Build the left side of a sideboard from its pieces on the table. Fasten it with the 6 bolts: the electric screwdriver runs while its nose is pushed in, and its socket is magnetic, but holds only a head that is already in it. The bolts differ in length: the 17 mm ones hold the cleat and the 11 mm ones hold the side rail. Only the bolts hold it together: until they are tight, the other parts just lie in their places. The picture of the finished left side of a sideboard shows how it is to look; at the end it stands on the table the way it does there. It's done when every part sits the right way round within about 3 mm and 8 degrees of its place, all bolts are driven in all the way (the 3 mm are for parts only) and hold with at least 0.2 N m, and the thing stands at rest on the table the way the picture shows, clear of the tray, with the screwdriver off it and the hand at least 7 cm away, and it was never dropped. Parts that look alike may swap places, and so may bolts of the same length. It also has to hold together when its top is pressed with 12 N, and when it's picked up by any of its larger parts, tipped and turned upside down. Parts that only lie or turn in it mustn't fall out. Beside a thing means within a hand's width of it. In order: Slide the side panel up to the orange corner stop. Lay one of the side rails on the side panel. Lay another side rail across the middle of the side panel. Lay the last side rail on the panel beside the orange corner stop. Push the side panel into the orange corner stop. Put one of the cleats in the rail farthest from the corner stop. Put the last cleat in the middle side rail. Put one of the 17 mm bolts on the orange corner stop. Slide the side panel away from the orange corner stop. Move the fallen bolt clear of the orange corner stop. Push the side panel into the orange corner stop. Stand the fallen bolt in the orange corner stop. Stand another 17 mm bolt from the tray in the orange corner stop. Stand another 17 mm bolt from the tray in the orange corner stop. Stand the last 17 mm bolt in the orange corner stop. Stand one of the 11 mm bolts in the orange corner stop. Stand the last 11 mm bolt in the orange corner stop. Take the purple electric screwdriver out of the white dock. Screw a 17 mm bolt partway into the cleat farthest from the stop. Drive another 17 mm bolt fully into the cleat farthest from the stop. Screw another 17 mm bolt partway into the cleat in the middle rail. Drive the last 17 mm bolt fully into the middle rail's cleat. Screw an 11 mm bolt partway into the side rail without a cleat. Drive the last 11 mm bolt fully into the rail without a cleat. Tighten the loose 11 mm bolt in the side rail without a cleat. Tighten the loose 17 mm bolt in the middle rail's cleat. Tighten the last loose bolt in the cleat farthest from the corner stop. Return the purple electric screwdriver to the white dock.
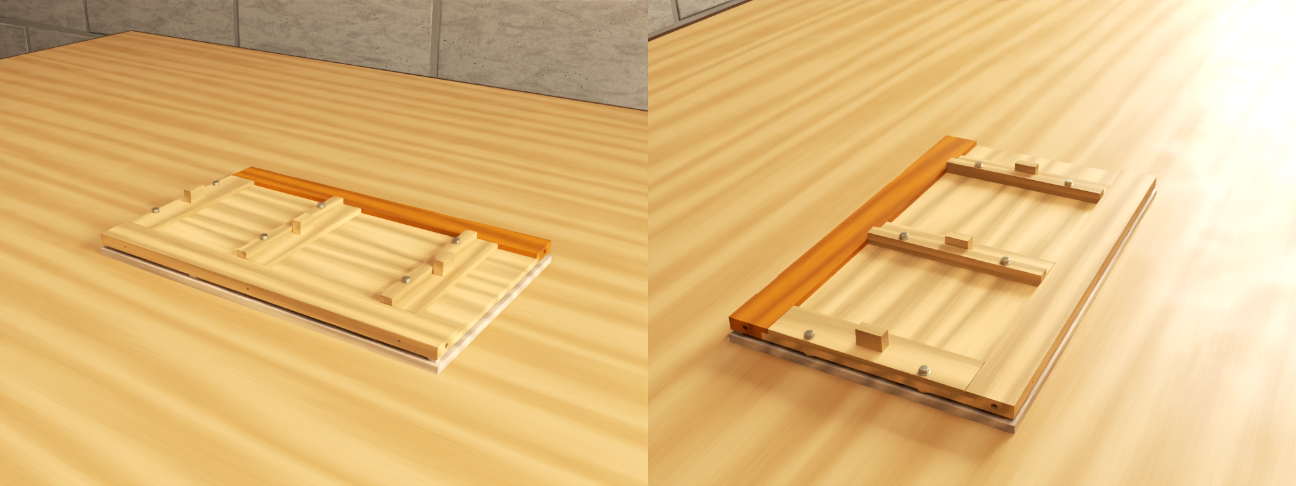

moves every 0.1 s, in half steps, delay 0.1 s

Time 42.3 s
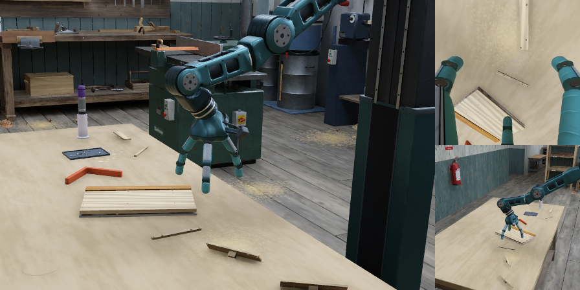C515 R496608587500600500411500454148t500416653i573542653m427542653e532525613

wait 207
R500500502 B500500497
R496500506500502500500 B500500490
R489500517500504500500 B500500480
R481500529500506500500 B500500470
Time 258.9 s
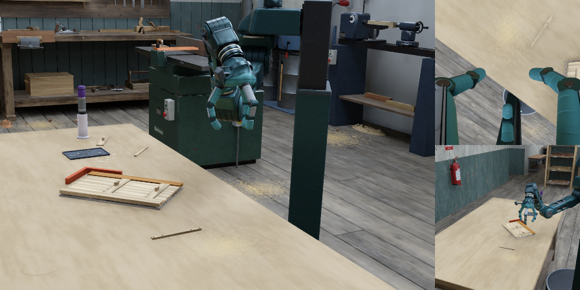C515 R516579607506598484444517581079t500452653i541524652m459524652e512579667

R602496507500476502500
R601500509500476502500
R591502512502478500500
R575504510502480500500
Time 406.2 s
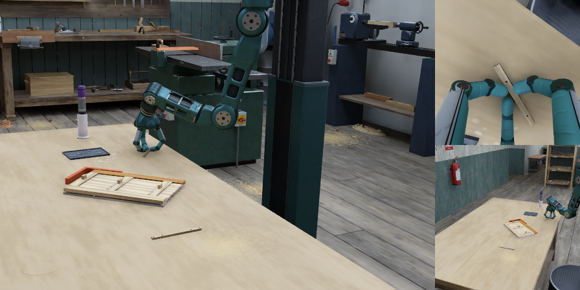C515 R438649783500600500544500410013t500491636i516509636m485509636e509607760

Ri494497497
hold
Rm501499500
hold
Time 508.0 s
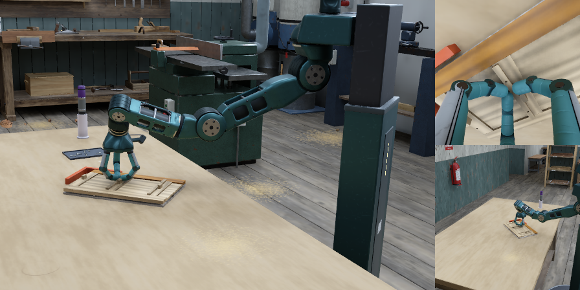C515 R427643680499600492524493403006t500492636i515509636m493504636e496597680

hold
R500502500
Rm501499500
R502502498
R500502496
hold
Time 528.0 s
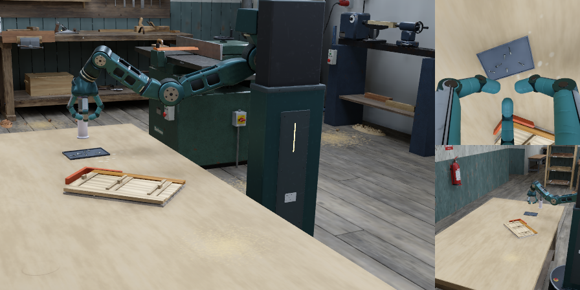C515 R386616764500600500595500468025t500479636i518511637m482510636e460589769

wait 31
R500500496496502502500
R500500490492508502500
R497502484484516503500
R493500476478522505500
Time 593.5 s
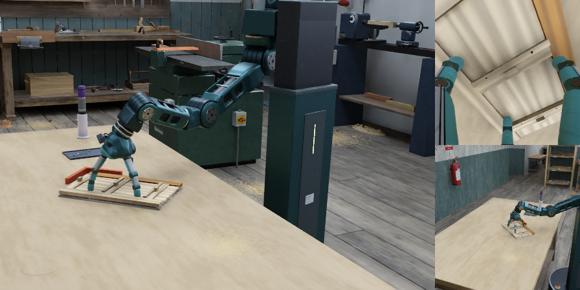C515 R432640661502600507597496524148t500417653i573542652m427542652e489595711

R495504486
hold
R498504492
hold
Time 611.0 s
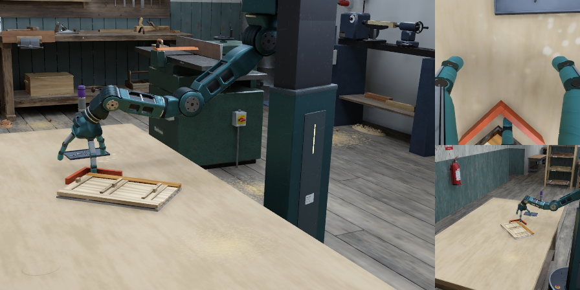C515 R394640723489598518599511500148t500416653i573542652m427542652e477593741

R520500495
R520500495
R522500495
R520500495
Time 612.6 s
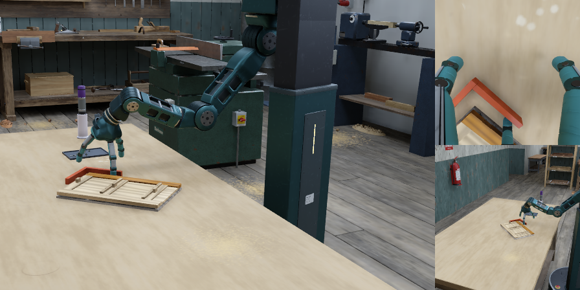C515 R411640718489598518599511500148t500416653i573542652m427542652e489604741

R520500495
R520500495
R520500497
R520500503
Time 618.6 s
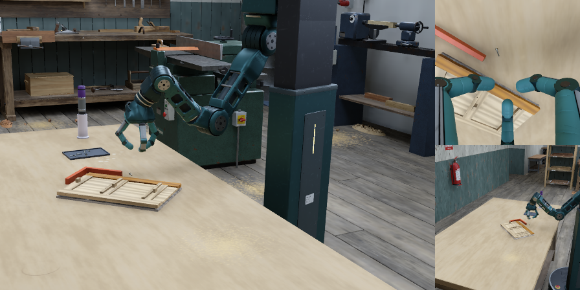C515 R442625701500600500598500478033t500471637i520511637m480511637e498606733

Rt500505500
Rt500503499i498499499m502499499
Rt500504498i496498497m504497497
Rt500501500i500500499m501500500
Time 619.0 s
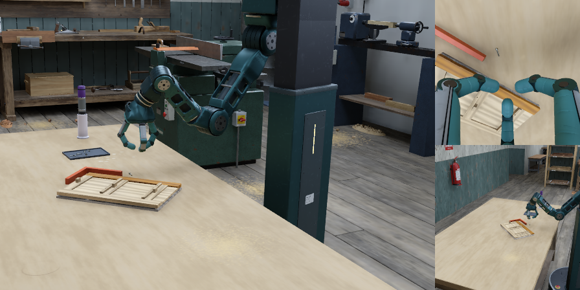C515 R442625701500600500598500478027t500477637i519511637m481511637e498606733

Ri501501501
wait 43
Rt500501500
R498502500500502500500
R496504500500506500500i499499500m501499500
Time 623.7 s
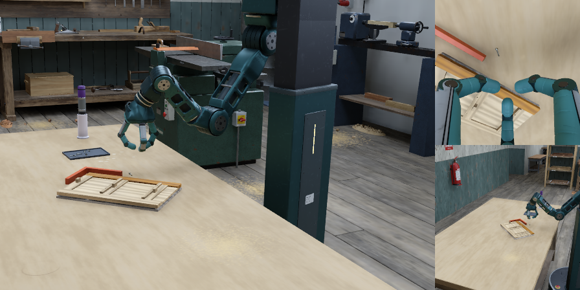C515 R442625701500600500597500478025t500479637i518511637m482510636e498606733

R492508498500512498500t500501499i498499499m502499499
R488512499498520498500t500503498i495497497m505497497
R484518499498526498500t500506497i492495495m508495495
R482520499500528498500t500508495i490494493m510494493
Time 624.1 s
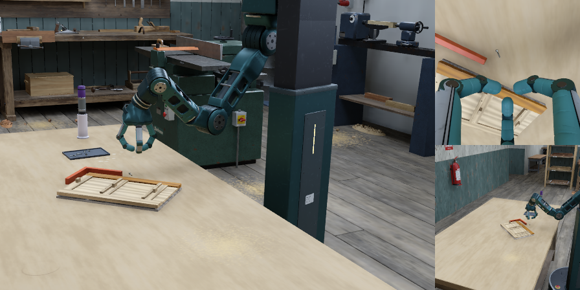C515 R440627700501600499594499467019t500481635i515509635m485509635e497605732

R480522501500530498500t500506497i493496496m507496496
R478522503500532500500t500497503i504503504m495503504
R476522505500532502500t500495505m493504506
R478524505502532502500t500496504
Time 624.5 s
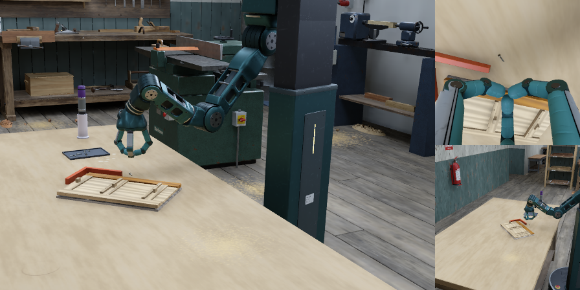C515 R435631701502600499585498447009t500485634i511506633m489506633e494603731

R480522507502528502500
R482520507502526502500
R486514507500520502500
R492508504500512502500
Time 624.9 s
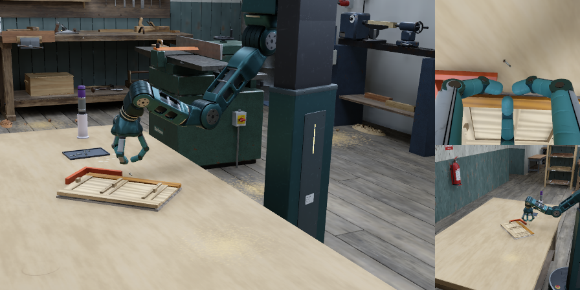C515 R431636702501600500572499431017t500483637i515508636m485509636e492600730

R496504502500506502500
hold
hold
R500500500
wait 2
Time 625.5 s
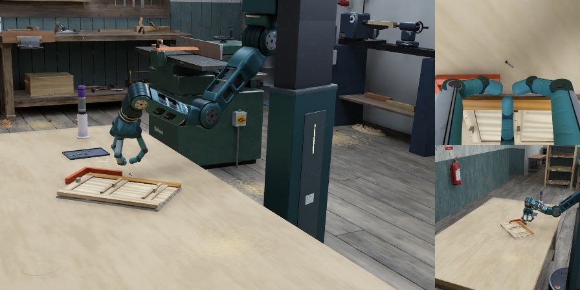C515 R430637702500600500570500428017t500483637i515509636m485509636e491600730

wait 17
R502506504
R503514514
R505526524
R510538532
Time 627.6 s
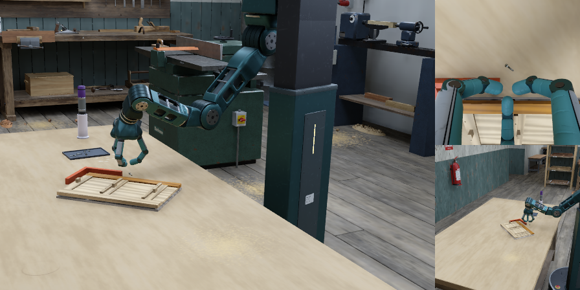C515 R431639704500600500570500428017t500483637i515509636m485509636e492601731

R509542530
R507538520
R504528510
R502520504
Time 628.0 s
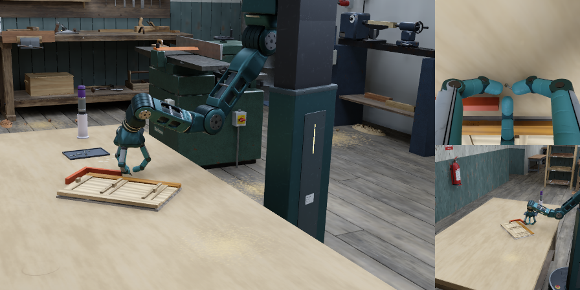C515 R432647709500600500570500428017t500483637i515509636m485509636e495606736

R500512500
hold
hold
Rt500503500i498499500m502499500
R500504500t500504500i496498500m504498500
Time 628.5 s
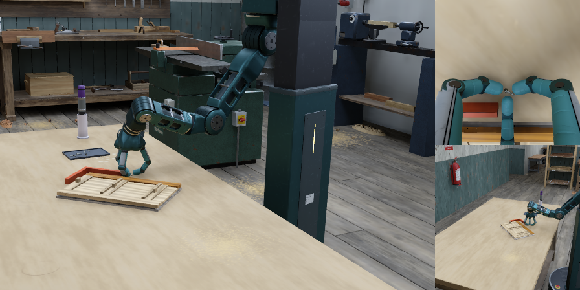C515 R432649709500600500570500428017t500483636i515509636m485509636e495607737

Rt500505500
Rt500504501i496498501m504498501
Rt500504501i496498501m504498501
Rt500504500m504498500
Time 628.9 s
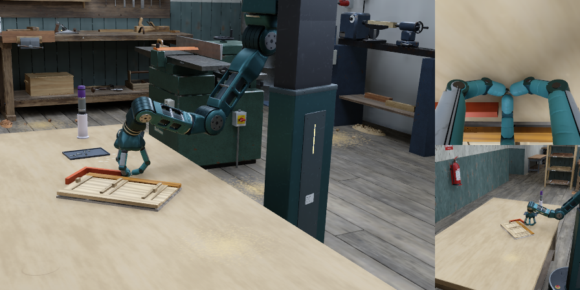C515 R432649709499600500570500428009t500488636i511507636m489507636e495606737

Rt500505500i496498500m504497500
Rt500505500i496497500m505497500
Rt500500499i498499499m502499499
Rt500502497i496498496m504498496
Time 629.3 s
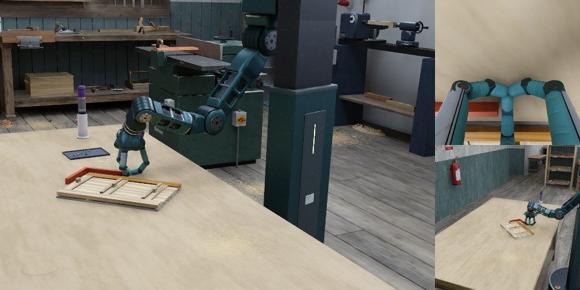C515 R432649709499600499570500428001t500492637i508505637m492505637e495606737

hold
hold
Ri497498498
Rt500502499
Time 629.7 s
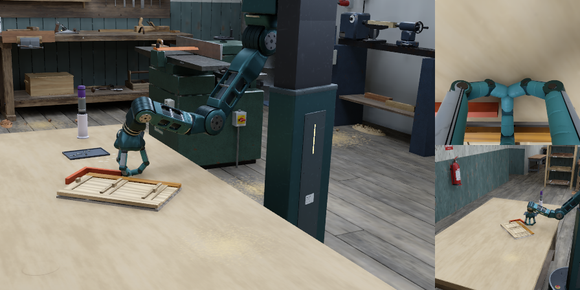C515 R432649709500600499570500428001t500492636i508505635m492505636e495607737

Rm503498498
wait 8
R500500502
R500494502
R500482500
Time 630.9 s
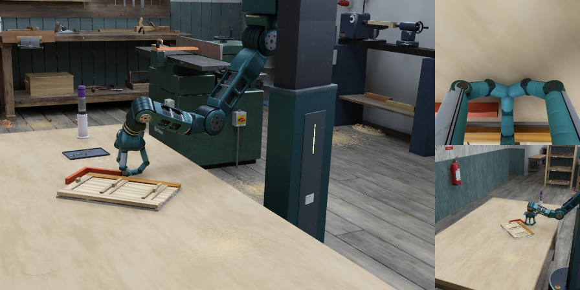C515 R432649709500600500570500428001t500492636i508505635m492505636e495607737

R500466500t500503498i496498498m504498498
R502460506
R507462516
R512474535
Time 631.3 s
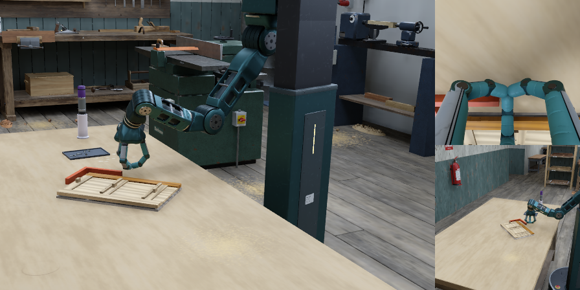C515 R433642710500600500570500428001t500492636i508505636m492504636e495606736

R517488551m504497497
R519504551
R514514539
R507526522i496497497
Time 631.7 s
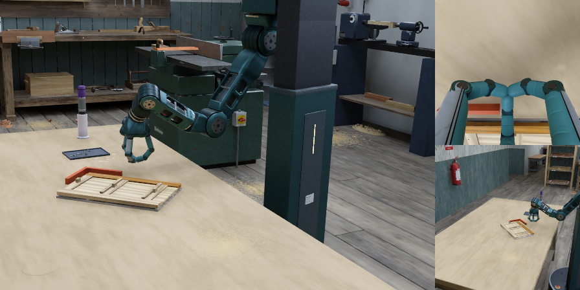C515 R436640720500600499569500428001t500492636i508505636m492504636e497610741

R502536506
R500536500
R500528500
R500518500
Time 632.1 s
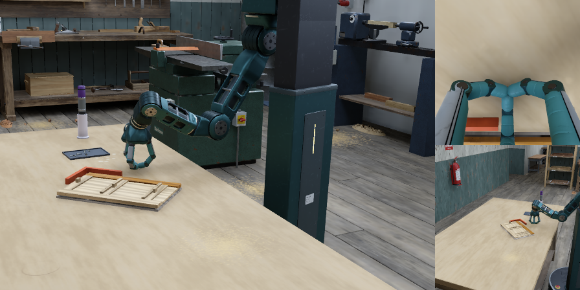C515 R436647721500600500570500428001t500492636i508505636m492504636e500612744

R500510500
hold
hold
hold
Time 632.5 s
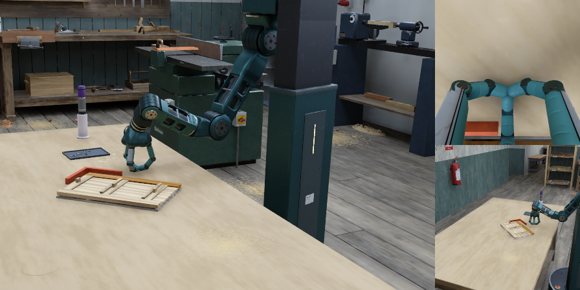C515 R436649721500600500570500428001t500492636i508505636m492504636e500613744

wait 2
Rt500502498i497498497m503498497
Rt500501499i499499499m501499499
Rt500499500i501500500m499500500
hold
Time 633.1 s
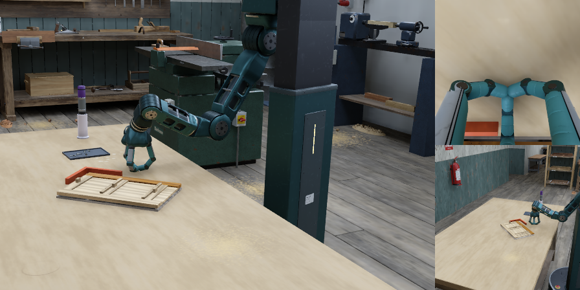C515 R436649721500600500570500428001t500492635i508505636m492504636e500613744

Rt500498500i502501500m498501500
Rt500498500
hold
Rt500494501i506503501m494503501
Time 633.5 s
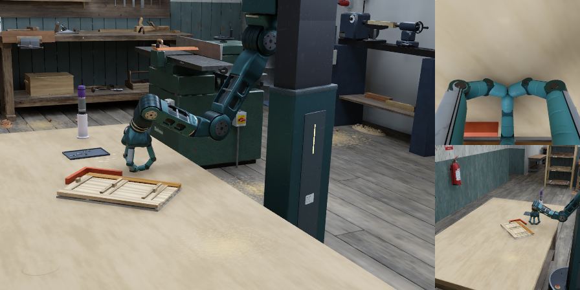C515 R436649721500600500570500428004t500490635i509505635m491505635e500613744

Rt500492501i507504501m493504501
Rt500492501i507504501m493504501
Rt500494501i505503501m495503501
hold
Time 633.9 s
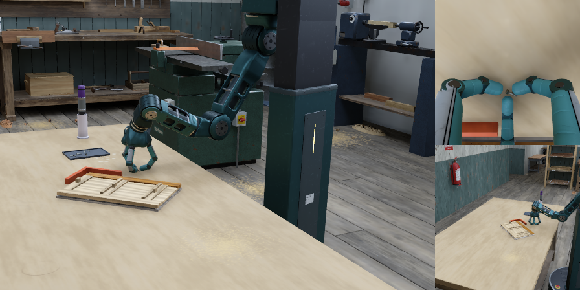C515 R436649721500600500570500428018t500482636i515509636m485509636e500613744

R500500500t500499501
R500490500t500503499i497498499m503498499
R500478500t500506498i494497497m506497497
R500466500
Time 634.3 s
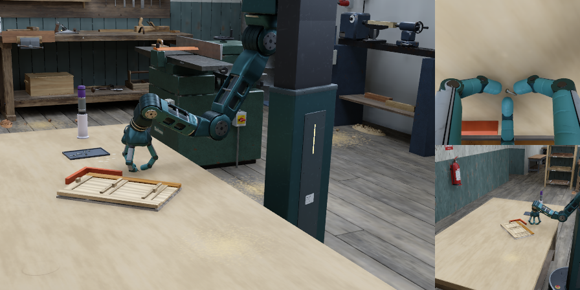C515 R437648721500600500570500428019t500482636i516509636m485509636e500613744

R500462500
R500464500t500502500
R500474500t500497502i503501503m497502503
R500484500
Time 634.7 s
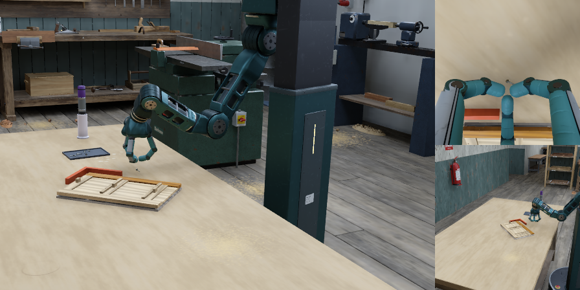C515 R437640721500600500570500428009t500487634i511507633m489506633e498611743

hold
Rt500499501
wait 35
R500498500t500498500i502501500m498501500
R502492494502498500500
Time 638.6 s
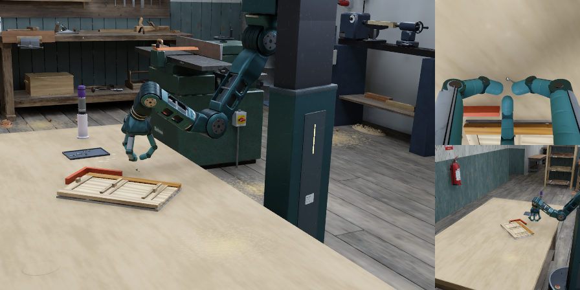C515 R437639721500600500570500428016t500484637i514508636m486508636e498611742

R501482484t500498500i502501500m498501500
R502472468502494502500t500493500i506504500m494504500
R504466454502490502500t500498500i502501500m498501500
R507462442504488504500t500493500i506504500m494503500
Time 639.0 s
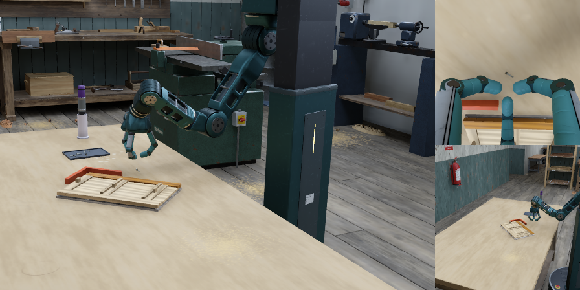C515 R437636718499600501571501430022t500480637i517510636m483510636e497609740

R509464435504486504500t500499499i502501500m498501500
R513470431504486506500t500493500i506504500m494504500
R515476429504486506500t500499500i501501500m498501500
R519486429504484506500t500494500i506503500m494503500
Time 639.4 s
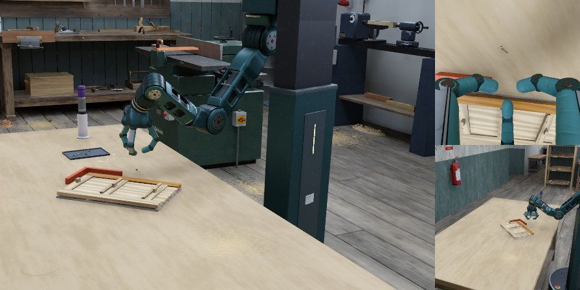C515 R438628705496600504577505437033t500475636i522512636m478512636e497604731

R521492429502484504500t500499500i501501500m499501500
R525496431502486504500t500494501i506503502m494503502
R527496431502486506500t500498501i501501500m499501500
R531498432502484506500t500495504i506503505m494503505
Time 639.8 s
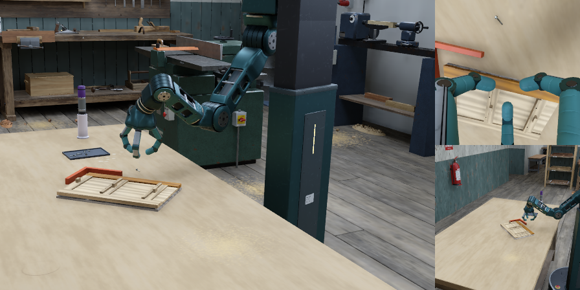C515 R443626690492600506583510446042t500471637i525515637m474515637e499600723

R533496430502484506500t500497503i503502502m498501502
R535496432502484506500t500494506i507504509m493504509
R537496432502484506500t500495506i502501502m498501502
R543496430502484508500t500493508i506503508m494503508
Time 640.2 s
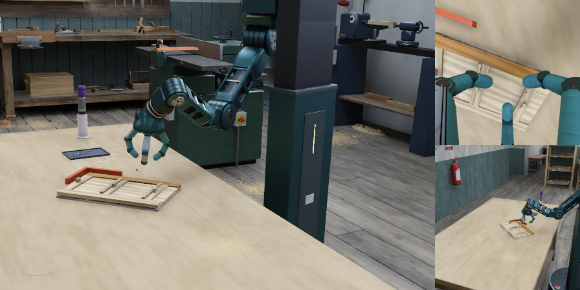C515 R449625676487599507589515456054t500465641i531518641m469518641e505597716

R547496430502484508500t500499502i500500501m499500500
R549494434502484506500t500496505i505503508m495503508
R545494442500484506500t500493505i508505506m492505506
R534494456500488504500t500486504i513507505m487507505
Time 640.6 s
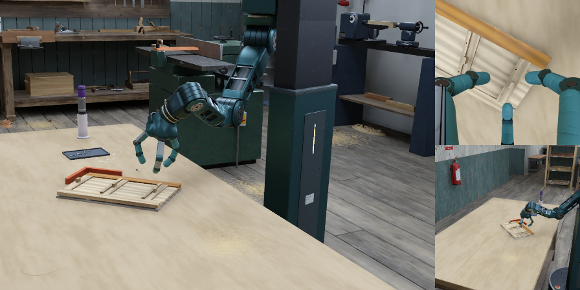C515 R459625661481598508592520467063t500460648i535520647m465520647e511593708

R523496473500492502500t500482502i514508502m486508502
R509498488t500481500i515509500m485509500
R504500496t500481500i516509500m484509500
Rt500484500i516509500m484509500
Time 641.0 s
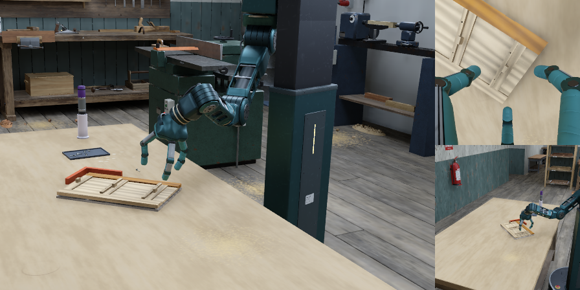C515 R464624655478597507594522473101t500441652i551529653m449529653e515591705

Rt500482500i516509500m484509500
Ri512507500m488507500
hold
Rt500497500
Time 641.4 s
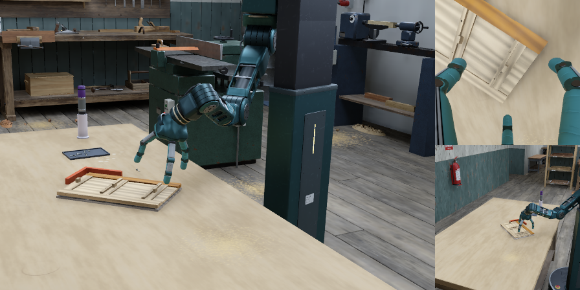C515 R464624654479597506594522473146t500419652i571541653m429541653e515591705

hold
hold
hold
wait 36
R500504500
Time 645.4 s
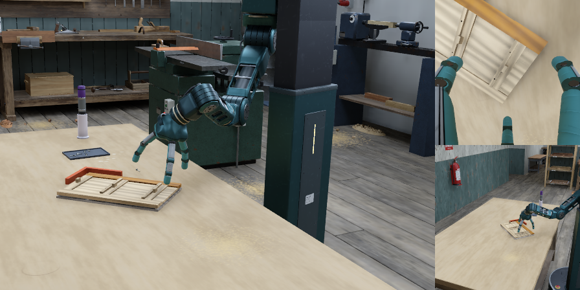C515 R464624655479597506594522473148t500415652i573542653m427542653e515591705

R500516500
R500534502
R500552502
R500562502
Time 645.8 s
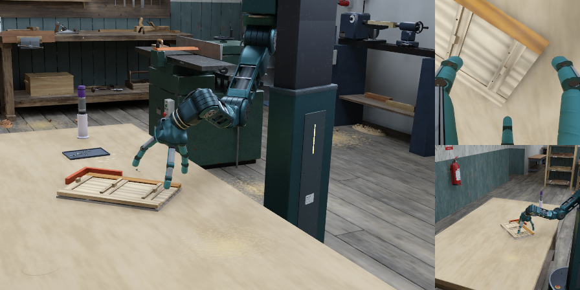C515 R464629655479597506594522473148t500415652i573542653m427542653e515592706

R500558502
R498546502
R494530502
R490518502
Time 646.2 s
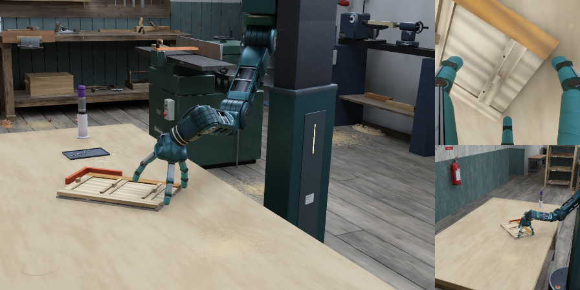C515 R464640655479597507594522473148t500415652i573542653m427542653e515595708

R488506503
R488500503
R490500502
R490500504
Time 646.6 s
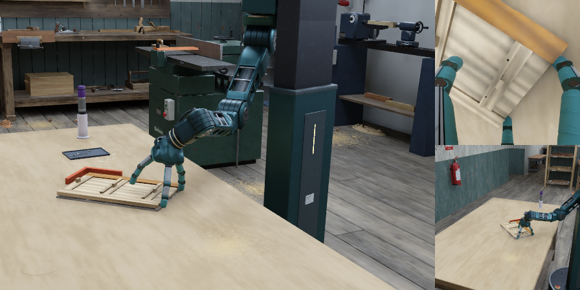C515 R461641655479598506594522473148t500415652i573542653m427542653e514595708

R488500505i499500500
R486500505
R486502505
R488502505
